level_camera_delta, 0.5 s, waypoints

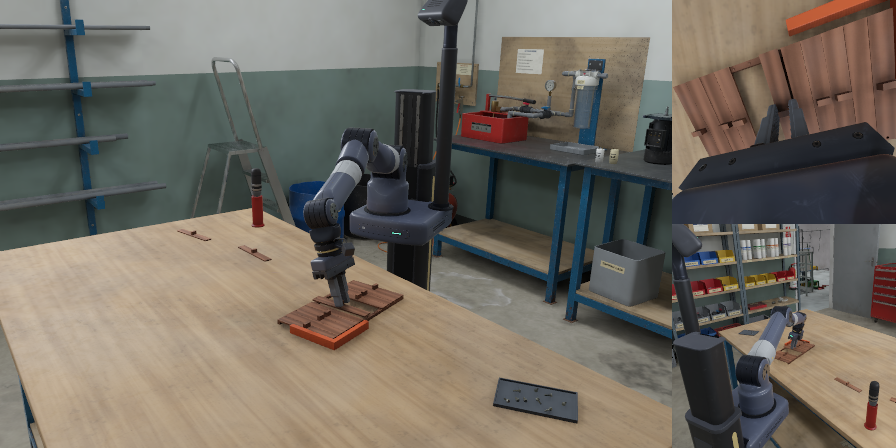R 16 625 1364, 23 96 -13, -61 4 -79, 17. Base. Camera 660, 0 30 95, 100 0 0

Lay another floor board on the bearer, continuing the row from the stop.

R499504498500500500495 B500500500
